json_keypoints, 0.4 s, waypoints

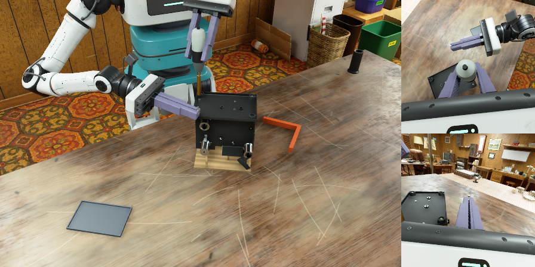R 515 -93 243, 70 70 -15, 71 -71 0, 2. L 395 -38 338, 40 -42 -81, -73 -68 0, 37. Base. Camera 1245 -359 798, -73 28 -63, 37 93 -1
{"right": {"points": [431.2, -176.9, 261.5, 507.5, -85.6, 243.0, 522.9, -101.0, 243.0]}, "left": {"points": [346.8, 12.6, 435.7, 373.7, -57.5, 337.9, 415.3, -18.8, 338.1]}, "base": [0.0, 0.0, 0.000]}

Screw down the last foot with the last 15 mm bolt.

{"right": {"points": [431.1, -176.9, 261.5, 508.1, -86.2, 243.0, 522.2, -100.4, 243.0]}, "left": {"points": [347.2, 13.4, 439.4, 377.7, -53.0, 341.4, 411.9, -21.2, 341.7]}, "base": [-0.2, 0.0, 0.000]}
